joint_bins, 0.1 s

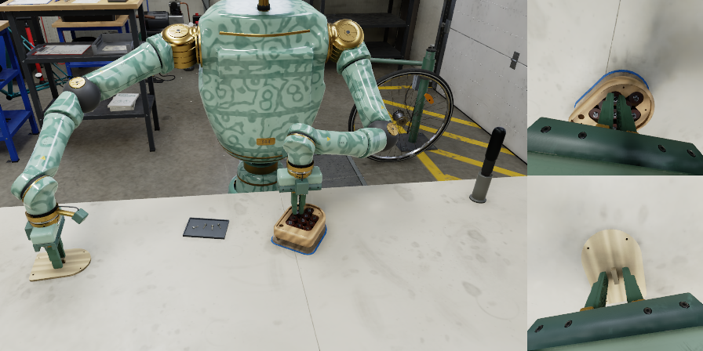R joints 78 58 -92 51 -108 79 -125, 514 -553 20, 0 0 -100, 100 10 0, 26. L joints 54 18 -64 103 99 -134 119, 421 57 54, 0 0 -100, 0 100 0, 7. Torso joints 292. Camera 1355 -145 756, -84 10 -53, 11 99 0

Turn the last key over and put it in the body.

128 128 128 128 128 128 128 0 128 128 128 128 128 128 128 51 128
